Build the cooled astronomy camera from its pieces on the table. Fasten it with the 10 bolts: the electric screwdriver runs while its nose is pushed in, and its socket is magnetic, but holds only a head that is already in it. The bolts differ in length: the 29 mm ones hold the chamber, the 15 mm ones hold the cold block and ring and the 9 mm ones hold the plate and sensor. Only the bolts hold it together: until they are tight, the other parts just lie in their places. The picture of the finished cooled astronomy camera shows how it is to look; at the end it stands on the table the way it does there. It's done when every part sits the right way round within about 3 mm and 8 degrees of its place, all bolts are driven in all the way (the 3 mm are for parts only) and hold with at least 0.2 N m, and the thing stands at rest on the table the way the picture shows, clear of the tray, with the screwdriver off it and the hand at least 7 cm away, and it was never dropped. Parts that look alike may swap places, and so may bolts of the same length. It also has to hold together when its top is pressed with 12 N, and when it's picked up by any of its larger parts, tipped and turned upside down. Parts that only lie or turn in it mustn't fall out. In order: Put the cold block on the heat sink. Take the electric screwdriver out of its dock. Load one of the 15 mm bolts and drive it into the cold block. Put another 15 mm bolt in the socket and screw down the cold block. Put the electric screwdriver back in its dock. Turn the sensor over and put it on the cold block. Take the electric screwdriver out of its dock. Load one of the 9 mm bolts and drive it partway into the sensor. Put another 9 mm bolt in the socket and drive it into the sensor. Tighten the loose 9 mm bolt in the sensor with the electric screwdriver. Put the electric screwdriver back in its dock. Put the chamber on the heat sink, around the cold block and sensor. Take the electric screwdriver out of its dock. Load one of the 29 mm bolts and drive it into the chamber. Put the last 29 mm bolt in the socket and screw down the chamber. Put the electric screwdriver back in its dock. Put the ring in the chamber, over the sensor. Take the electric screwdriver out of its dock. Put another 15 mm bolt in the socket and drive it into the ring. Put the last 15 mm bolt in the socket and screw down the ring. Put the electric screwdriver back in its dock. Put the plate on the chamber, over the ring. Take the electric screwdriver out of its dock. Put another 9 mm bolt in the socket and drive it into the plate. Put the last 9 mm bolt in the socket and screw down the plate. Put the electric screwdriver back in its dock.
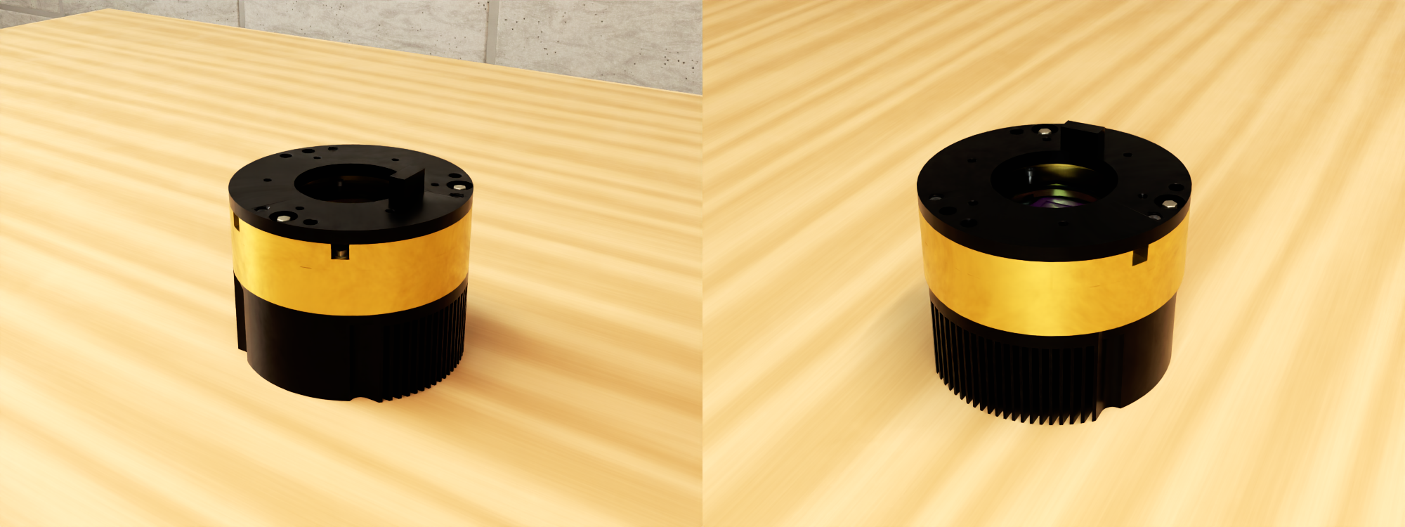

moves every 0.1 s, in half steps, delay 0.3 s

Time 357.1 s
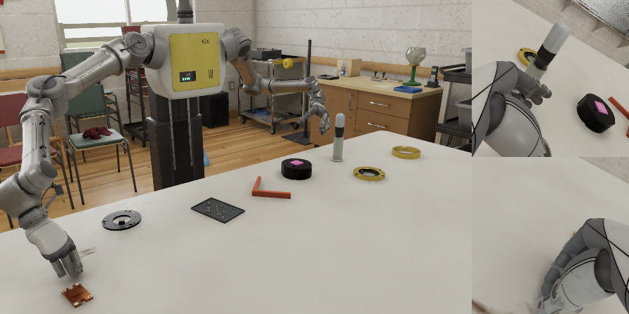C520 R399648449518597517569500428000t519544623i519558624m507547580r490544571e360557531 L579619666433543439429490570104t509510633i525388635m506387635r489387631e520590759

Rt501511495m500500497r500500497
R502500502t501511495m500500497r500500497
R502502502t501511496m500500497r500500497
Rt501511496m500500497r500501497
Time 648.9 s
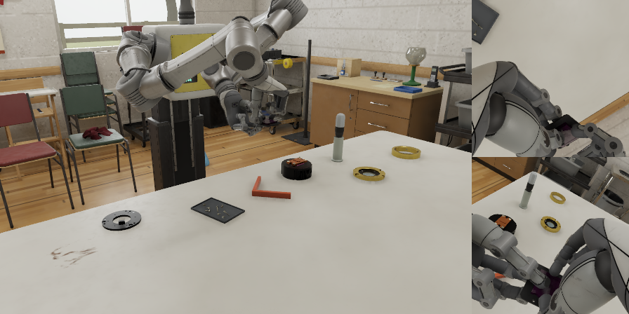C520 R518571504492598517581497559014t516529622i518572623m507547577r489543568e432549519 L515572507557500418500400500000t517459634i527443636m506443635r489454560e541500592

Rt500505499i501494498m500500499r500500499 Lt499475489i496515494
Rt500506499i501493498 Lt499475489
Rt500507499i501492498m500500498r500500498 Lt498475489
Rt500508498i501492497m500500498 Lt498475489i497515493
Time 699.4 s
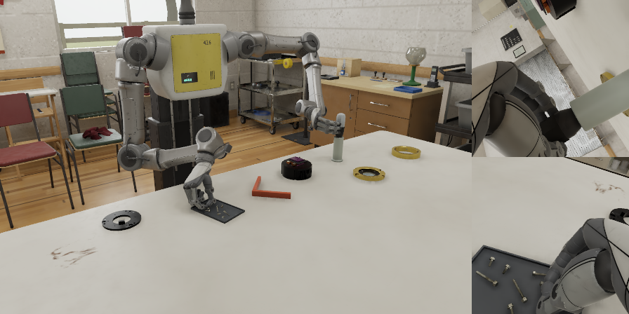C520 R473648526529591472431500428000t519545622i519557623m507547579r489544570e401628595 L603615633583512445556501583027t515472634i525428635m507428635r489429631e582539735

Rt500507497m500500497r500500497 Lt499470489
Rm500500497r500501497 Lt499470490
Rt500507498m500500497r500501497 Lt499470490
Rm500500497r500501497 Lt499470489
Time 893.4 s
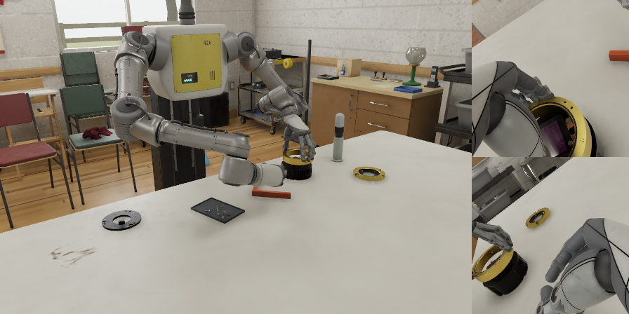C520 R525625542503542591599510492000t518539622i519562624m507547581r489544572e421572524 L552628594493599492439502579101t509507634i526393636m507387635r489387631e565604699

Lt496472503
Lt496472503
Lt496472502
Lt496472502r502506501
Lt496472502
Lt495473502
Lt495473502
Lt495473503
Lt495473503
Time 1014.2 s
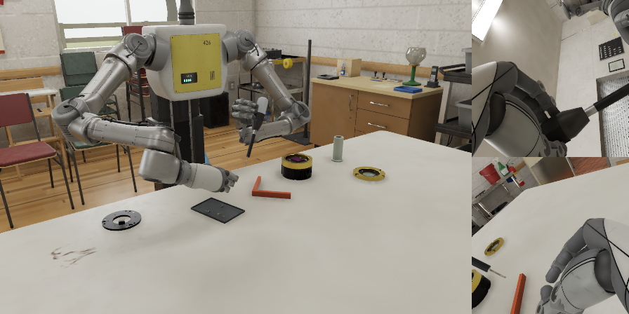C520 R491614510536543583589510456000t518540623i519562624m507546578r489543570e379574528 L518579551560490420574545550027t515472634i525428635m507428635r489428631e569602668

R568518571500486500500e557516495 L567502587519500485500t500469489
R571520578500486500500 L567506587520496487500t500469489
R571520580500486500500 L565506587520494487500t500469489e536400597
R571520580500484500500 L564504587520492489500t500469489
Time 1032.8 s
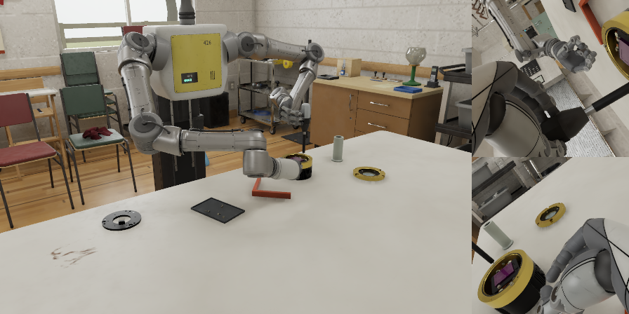C520 R541629564503543590599511492000t518540623i519562624m507547580r489543571e430587536 L562597607570512429571499570027t515471634i525427635m507427635r488427631e586551725

Lt497470489
Lt497470489
L498502502t497470489
L498504502t497470489
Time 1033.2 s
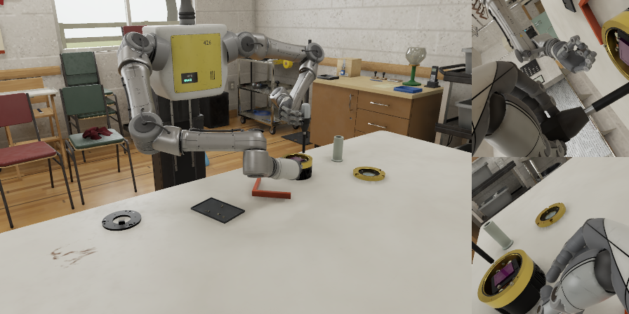C520 R541629564503543590599511492000t518540623i519562624m507547580r489543571e430587535 L562597607570512429571499570027t515471634i525427635m507427635r488427631e586551725

Lt497470489
Lt497470489
Lt497470489
Lt497470489
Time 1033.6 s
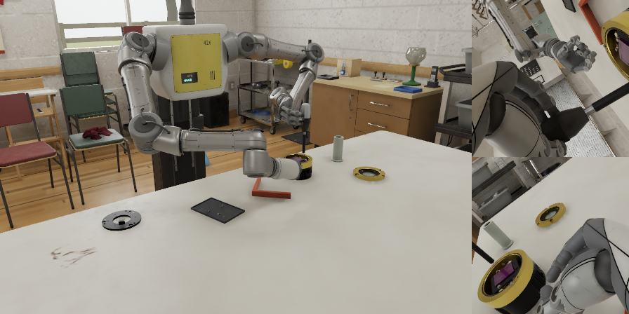C520 R541629564503543590599511492000t518540623i519562624m507547580r489543571e430587535 L562598607570512429571499570027t515471634i525427635m507427635r488427631e586551725

Lt497470489
Lt497470489
L498504500t497470489
Lt497470489
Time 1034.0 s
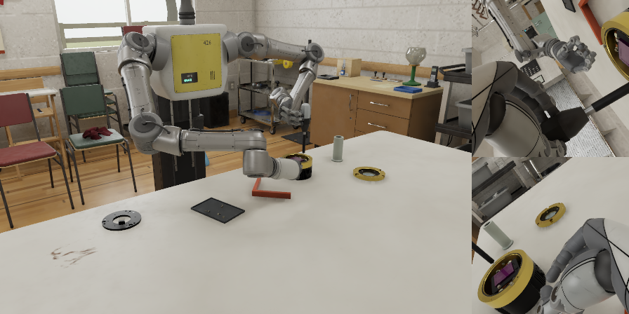C520 R541629564503543590599511492000t518540623i519562624m507547580r489543571e430587535 L562598607570512429571499570027t515471634i525427635m507427635r488427631e586551725

Lt497470489
Lt497470489
Lt497470489
Lt497470489
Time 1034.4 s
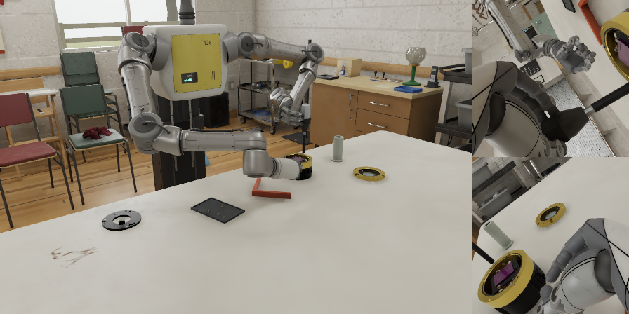C520 R541629564503543590599511492000t518540623i519562624m507547580r489543571e430587535 L562598607570512430571499570027t515471634i525427635m507427635r488427631e586551725

Lt497470489
Lt497470489
Lt497470489
L498504502t497470489
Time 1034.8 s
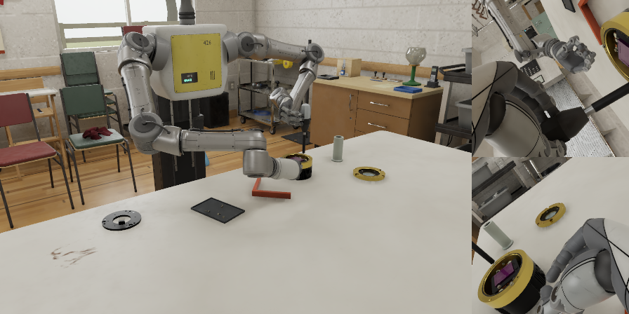C520 R541629564503543590599511492000t518540623i519562624m507547580r489543571e430587535 L562598607570512430571499570027t515471634i525427635m507427635r488427631e586551725

Lt497470489
Lt497470489
Lt497470489
Lt497470489
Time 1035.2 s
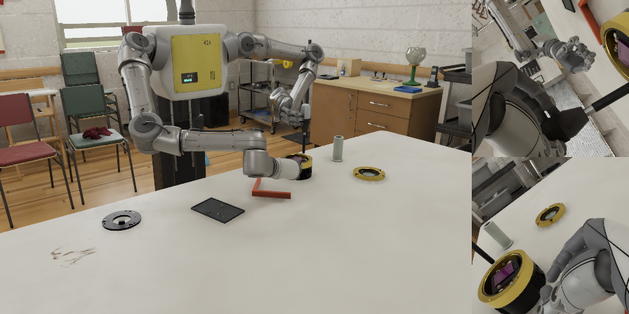C520 R541629564503543590599511492000t518540623i519562624m507547580r489543571e430587535 L562598607570512430571499570027t515471634i525427635m507427635r488427631e586552725

Lt497470489
L498504502t497470489
Lt497470489
Lt497470489
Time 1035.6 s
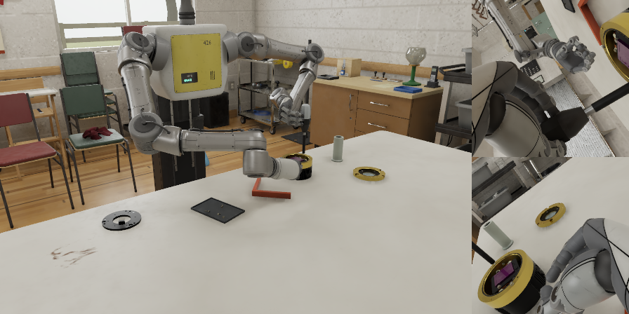C520 R541629564503543590599511492000t518540623i519562624m507547580r489543571e430587535 L562598607570512430571499570027t515471634i525427635m507427635r488427631e586552725

Lt497470489
Lt496470489
Lt496470489i498517494
Lt496470489
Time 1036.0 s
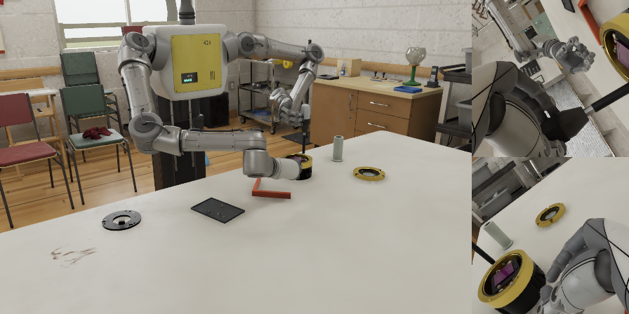C520 R541629564503543590599511492000t518540623i519562624m507547580r489543571e430587535 L562598607570512430571499570027t515471634i525427635m507427635r488427631e586552725

Lt496470489
Lt496470489i498517495r501503500
Lt496470489
Lt496470489
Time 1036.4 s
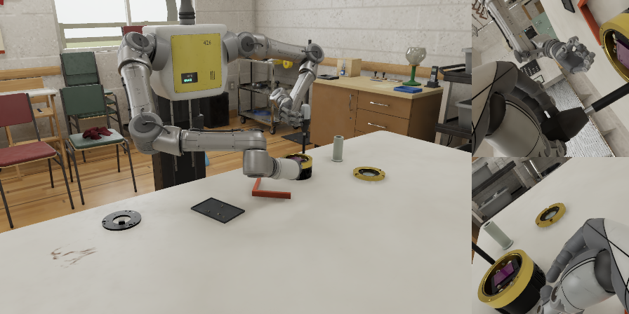C520 R541629564503543590599511492000t518540623i519562624m507547580r489543571e430587535 L562598607570512430571499570027t515471634i525427635m507427635r488427631e586552725

Lt496470489r500505499
Lt496470489
Lt496470489
Lt496470489
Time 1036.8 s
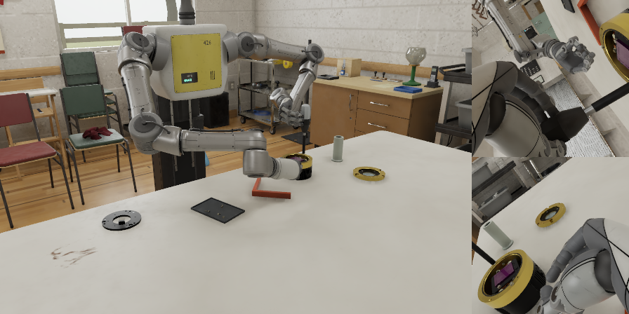C520 R541629564503543590599511492000t518540623i519562624m507547580r489543571e430587535 L562599607570512430571499570027t515470634i524427635m507427635r489427631e586552725

Lt496470489
Lt496470489
Lt496470489
Lt496470489
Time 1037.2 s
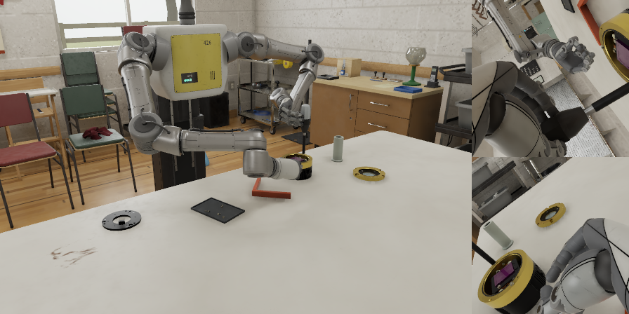C520 R541629564503543590599511492000t518540623i519562624m507547580r489543571e430587535 L562599608570512430571498570027t515471634i524427635m507427635r489428631e586552725

Lt496470489
Lt496470489
Lt496470489
L498504502t496470489
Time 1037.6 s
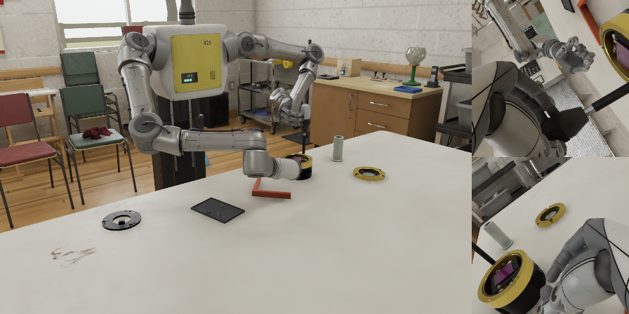C520 R541629564503543590599511492000t518540623i519562624m507547580r489543571e430587535 L562599608570512430571498570027t515471634i524427635m507427635r489428631e586552725

Lt496470489
Lt496470489
L498504500t496471489
Lt496471489
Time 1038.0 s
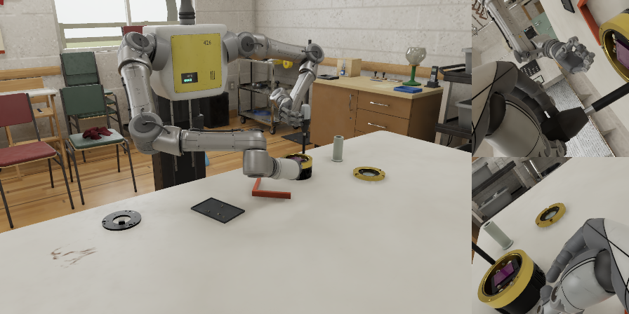C520 R541629564503543590599511492000t518540623i519562624m507547580r489543571e430587535 L562599608570512430571498570027t515471634i524427635m507427635r489428631e586552725

Lt496470489
L498504502t496470489
Lt496470490
Lt496470490
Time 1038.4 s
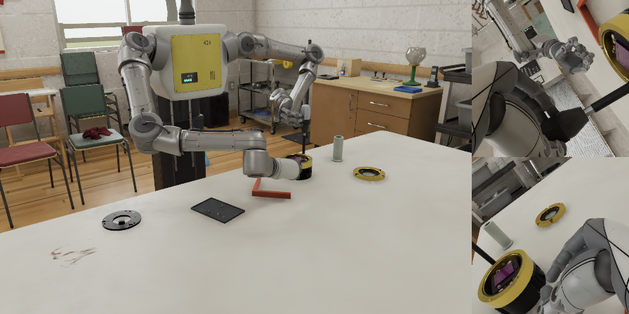C520 R541629564503543590599511492000t518540623i519562624m507547580r489543571e430587535 L562599607570512430571499570027t515471634i524428635m507427635r489428631e586552725

Lt496470489
L498504500t496470489i499516495
Lt496470489
L498504502t496470489
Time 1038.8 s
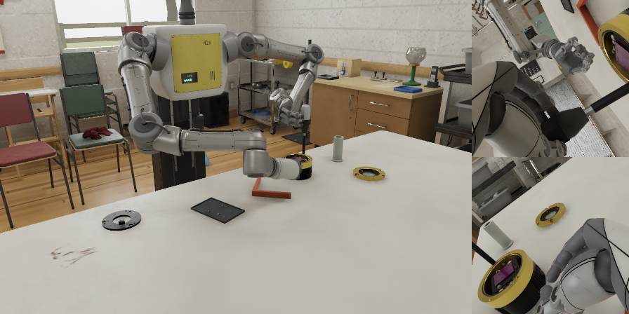C520 R541629564503543590599511492000t518540623i519562624m507547580r489543571e430587535 L562599608570512430571499570027t515471634i524428635m507428635r489428631e586552725

Lt496470489r500505499
Lt495470489
Lt495470489
Lt495470489e470536536
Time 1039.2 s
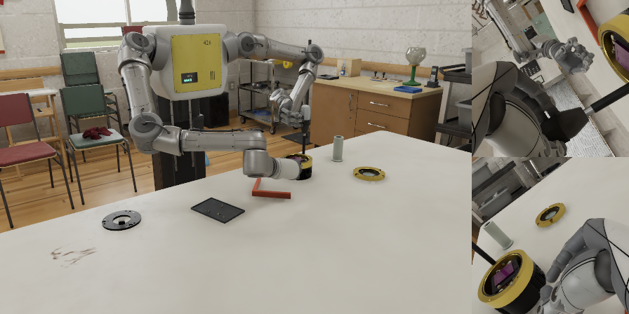C520 R541629564503543590599511492000t518540623i519562624m507547580r489543571e430587535 L562599607570512429571499570027t515471634i525428635m507428635r489428631e586553725

Lt495470489
Lt495470489
L498504502t495470489
Lt495470489
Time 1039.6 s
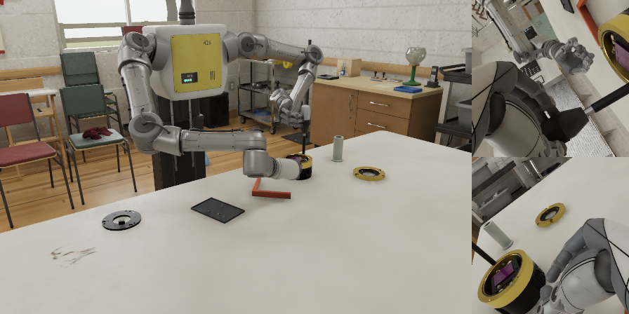C520 R541629564503543590599511492000t518540623i519562624m507547580r489543571e430587536 L562599607570512429571498570027t515471634i525428635m507428635r489428631e584555728

Lt495470489
L498504502t495472490i498518494r500507498
Lt495472490
Lt495471490
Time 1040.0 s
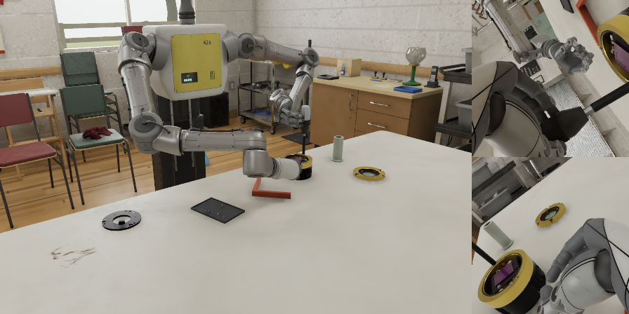C520 R541629564503543590599511492000t518540623i519562624m507547580r489543571e430587536 L562600607570511430571498571027t515470633i525426636m507426635r489427632e582557730

Lt495470490
Lt495470490i499516495
Lt495470489
Lt495469489
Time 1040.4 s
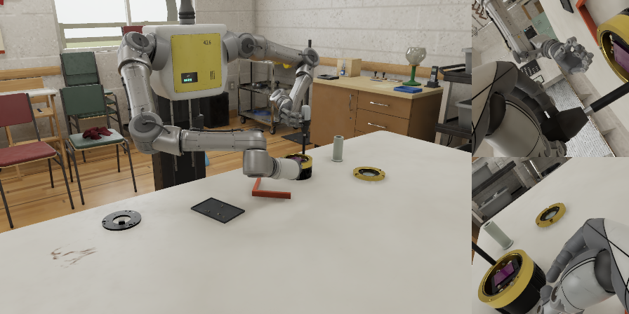C520 R541629564503543590599511492000t518540623i519562624m507547580r489543571e430587536 L562600608570511430571499570027t515471634i524428635m507428635r489428631e582557730

Lt495469489e479526519
Lt495470489
Lt495470489
R498498500 L498500502t495470489
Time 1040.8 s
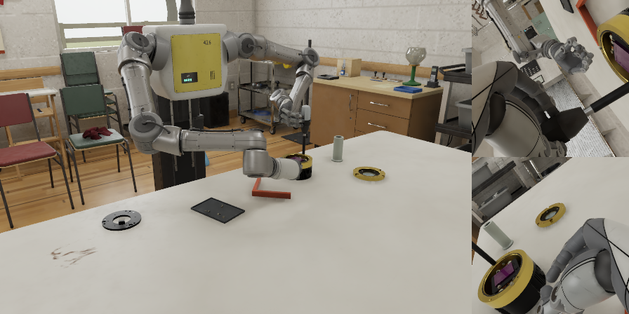C520 R541629564503543590599511492000t518540623i519562624m507547580r489543571e430587536 L562600607570511429571498570027t515471634i525428635m507428635r489428631e582557730

L498494500t495470489
L498488500t495470489
L498482502t495470489
L498476502t495470489
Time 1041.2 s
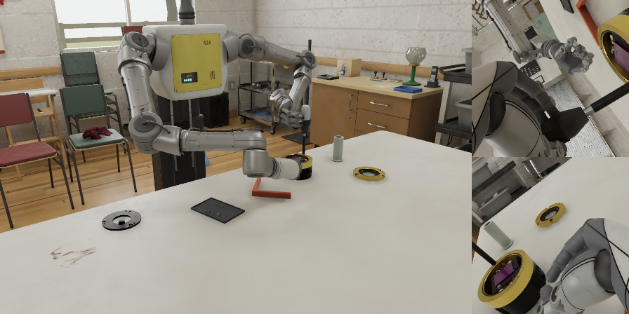C520 R541629564503543590599511492000t518540623i519562624m507547580r489543571e430587536 L562599607570512429571499570027t515471634i525428635m507428635r489429631e579560732

L496476501t495470489
L496482499t495470489
L498490500t495470489
Lt495470489
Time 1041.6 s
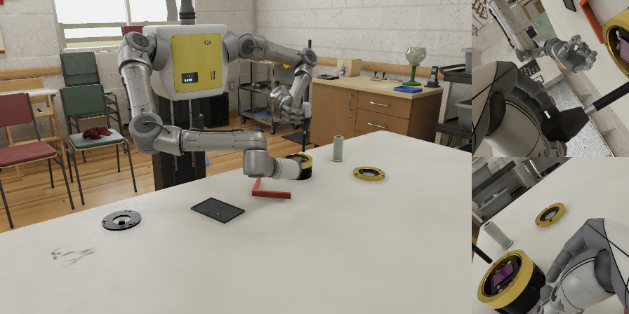C520 R541629564503543590599511492000t518540623i519562624m507547580r489543571e430587535 L562596608570512430571498570027t515471634i525428635m507428635r489428631e580557733

Lt495470489r500506498
Lt495470489
Lt495470490
Lt495470490
Lt495470489
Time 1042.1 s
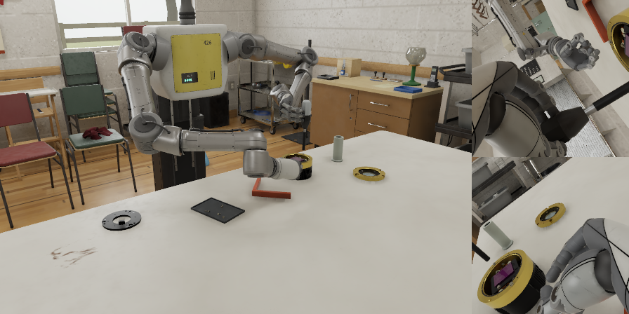C520 R541629564503543590599511492000t518540623i519562624m507547580r489543571e430587535 L562595607570512430571498570027t515471634i525428635m507428635r489428631e580556732

Lt495470489r500505498
Lt495470489
Lt495470490m500507498
Lt495470490
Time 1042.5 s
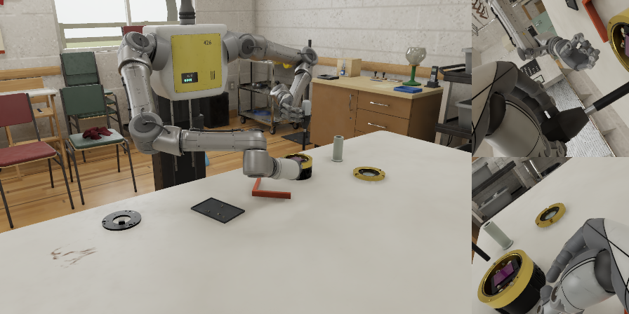C520 R541629564503543590599511492000t518540623i519562624m507547580r489543571e430587535 L562595607570512430571498570027t515471634i525428635m507428635r489429631e580556732

Lt495470490r500505499
Lt495470489
Lt495470489
Lt495470489
Lt495470489
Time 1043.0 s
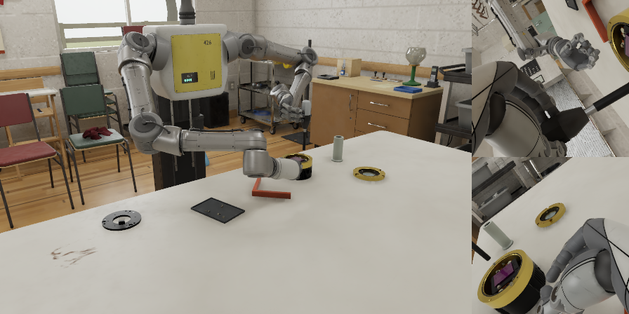C520 R541629564503543590599511492000t518540623i519562624m507547580r489543571e430587535 L562595607570512430571498570027t515471634i525428635m507428635r489428631e580556732

L496496501t495470490
Lt495470490r500506498
Lt495470490
Lt495470489
Lt495470489r500505498
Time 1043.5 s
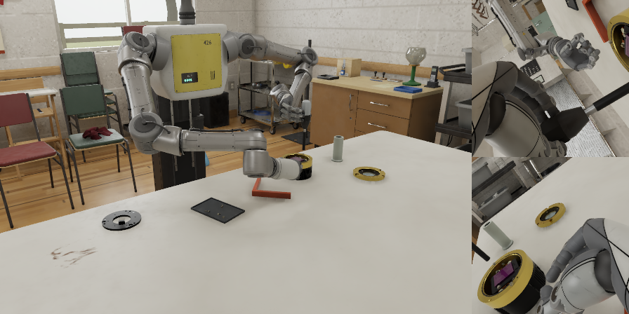C520 R541629564503543590599511492000t518540623i519562624m507547580r489543571e430587535 L562594607570512430571498570027t515471634i525428635m507428635r489428631e580556732

Lt495470489
Lt495470489
Lt495470489
Lt495470490
Lt495470490
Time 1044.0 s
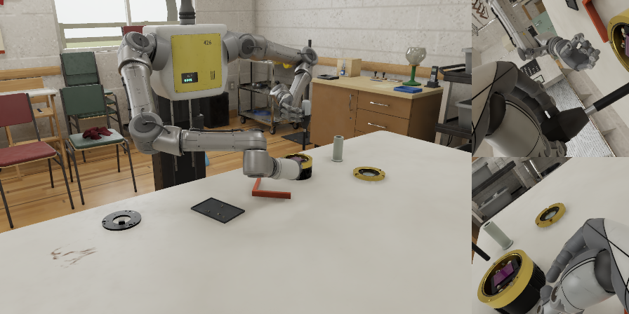C520 R541629564503543590599511492000t518540623i519562624m507547580r489543571e430587535 L562595607570512430571498570027t515471634i525428635m507428635r489428631e580556733

Lt495470490r500504499
Lt495470489
Lt495470489
Lt495470489r500505499
Lt495470490
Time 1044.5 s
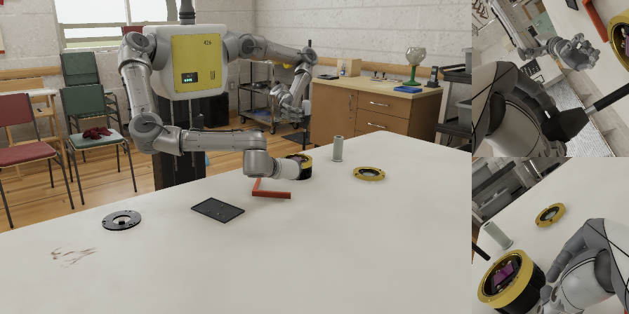C520 R541629564503543590599511492000t518540623i519562624m507547580r489543571e430587535 L562595607570512430571498570027t515471634i525428635m507428635r489428631e580556733

Lt495470490
Lt495470490
Lt495470489
Lt495470489
Lt495470489
Lt495470490
Lt495470490
Lt495470490
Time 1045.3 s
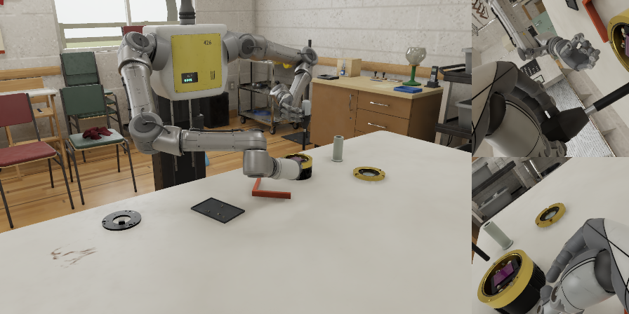C520 R541629564503543590599511492000t518540623i519562624m507547580r489543571e430587535 L562595607570512430571498570027t515471634i525428635m507428635r489428631e580556733

Lt495470489
Lt495470489
Lt495470489r500506498
Lt495470490m500508497
Lt495470490
Lt495470490r500505498
Lt495470489
Lt495470489
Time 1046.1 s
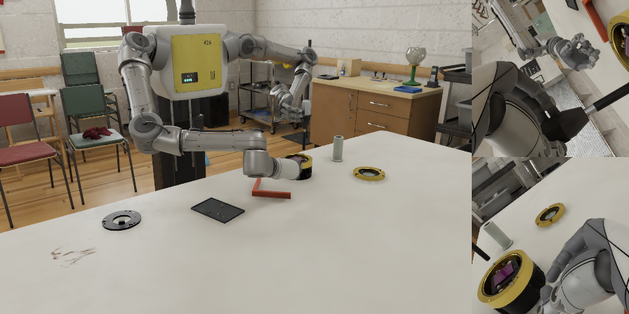C520 R541629564503543590599511492000t518540623i519562624m507547580r489543571e430587535 L562595607570512430571498570027t515471634i525428635m507428635r489428631e580556733

Lt495470489r500504499
Lt495470490
Lt495470490
Lt495470490
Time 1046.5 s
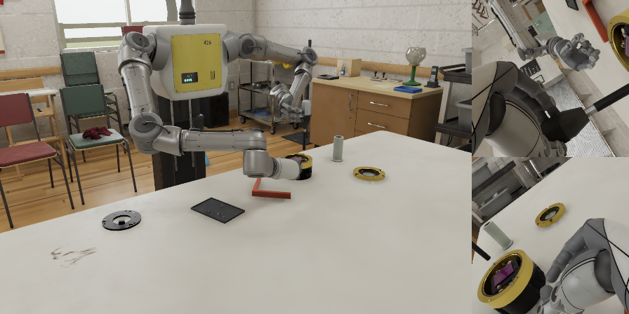C520 R541629564503543590599511492000t518540623i519562624m507547580r489543571e430587535 L562595607570512430571498570027t515471634i525428635m508428635r489428631e580556733

Lt495470489
Lt495470489
Lt495470489
Lt495470490
Lt496470490
Lt496470490
Lt496470489
Lt496470489
Lt496470489
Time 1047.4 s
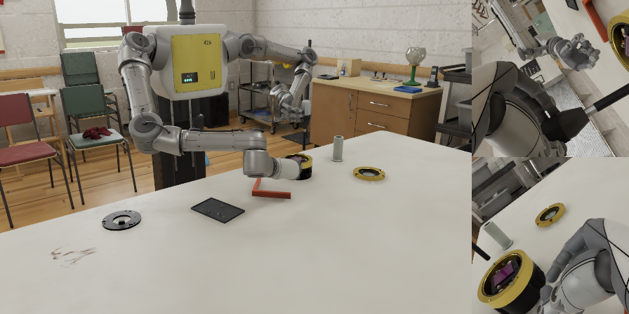C520 R541629564503543590599511492000t518540623i519562624m507547580r489543571e430587535 L562595607570512430571498570027t515471634i525428635m508428635r489428631e580556733

Lt496470490
Lt496470490
Lt496470490
Lt496470489
Lt496470489
Lt496470489
Lt496470490
Lt496470490
Lt496470490
Lt496470489m499508497
Lt496470489
Lt496470489
Lt496470490
Lt496470490
Lt496470490
Lt496470489
Lt496470489
Lt496470489
Lt496470490
Lt496470490
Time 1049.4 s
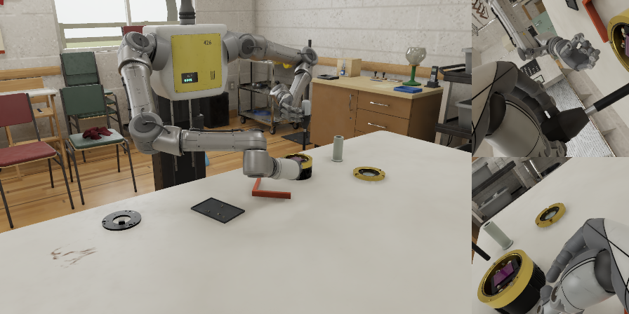C520 R541629564503543590599511492000t518540623i519562624m507547580r489543571e430587535 L562595607570512430571498570027t515471634i525428635m507428634r489428631e580556733

Lt496470490
Lt496470489
Lt496470489
Lt496470489
Lt496470490
Lt496470490
Lt496470490
Lt496470489
Lt496470489
Lt496470490
Lt496470490
Lt496470490
Lt496470489
Lt496470489
Lt496470490
Lt496470490
Lt496470490
Lt496470489
Lt496470489
Lt497470490
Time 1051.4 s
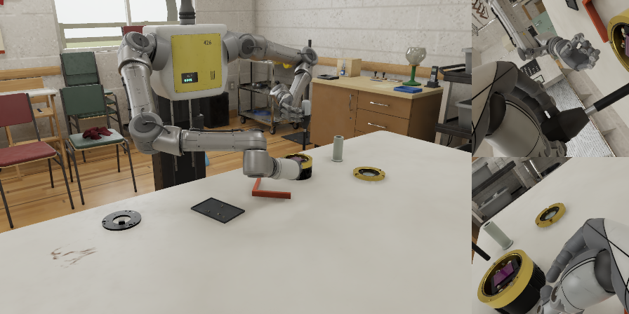C520 R541629564503543590599511492000t518540623i519562624m507547580r489543571e430587535 L562595607570512430571498570027t515471634i525428635m507428634r489428631e580556733

Lt497470490
Lt497470490
Lt497470490
Lt497470490
Lt497470489
Lt497470489
Lt497470489
Lt497470490
Lt497470490
Lt497470490
Lt497470489
Lt497470489
Lt497470489
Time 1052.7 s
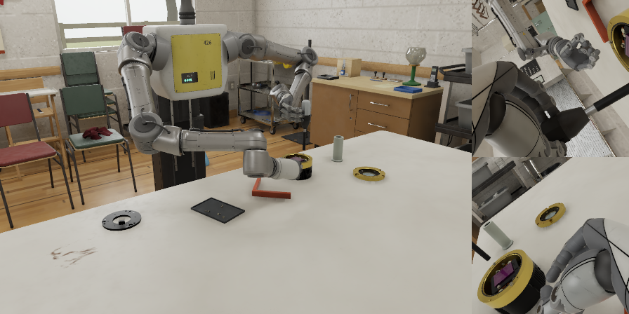C520 R541629564503543590599511492000t518540623i519562624m507547580r489543571e430587535 L562595607570512430571498570027t515471634i525428635m507428634r489428631e580556733

Lt497470490
Lt497470490
Lt497470490
Lt497470489
Lt497470489
Lt497470489
Lt497470490
Lt497470490
Lt497470490
Lt497470489
Lt497470489
Lt497470489
Lt497470490
Lt497470490
Lt497470490
Lt497470489
Lt497470489
Lt497470490
Lt497470490
Lt497470490
Lt497470489
Lt497470489
Lt497470490
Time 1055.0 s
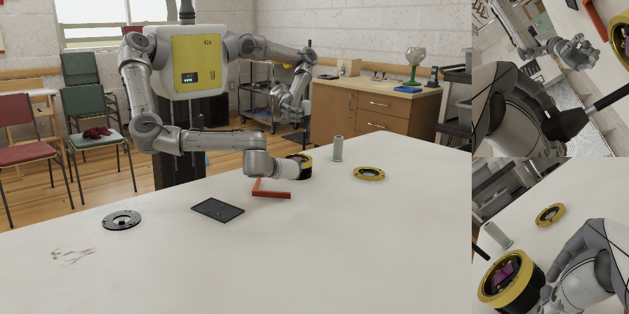C520 R541629564503543590599511492000t518540623i519562624m507547580r489543571e430587535 L562595607570512430571498570027t515471634i525428635m507428634r489428631e580556733

Lt497470490
Lt497470490
Lt497470489
Lt497470489
Lt497470490
Lt497470490
Lt497470490
Lt497470489
Lt497470489
Lt497470490
Lt497470490
Lt497470490
Lt497470490
Lt497470489
Lt497470489
Lt497470490
Lt497470490
Lt497470490
Lt497470489
Lt497470489
Lt497470490
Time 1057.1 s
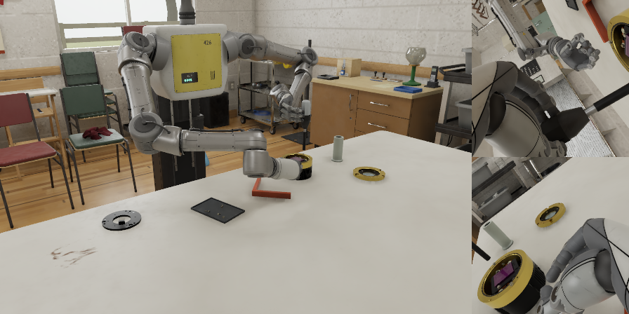C520 R541629564503543590599511492000t518540623i519562624m507547580r489543571e430587535 L562595607570512430571498570027t515471634i525428635m507428634r489428631e580556733

Lt497470490
Lt497470490
Lt497470489
Lt497470489
Lt497470490
Lt497470490
Lt497470490
L500496502t497470489
L509494507t497470489
L522492516500498498500t497470490
L538486526500494498500t497470490
L553480537500492498500t497470490
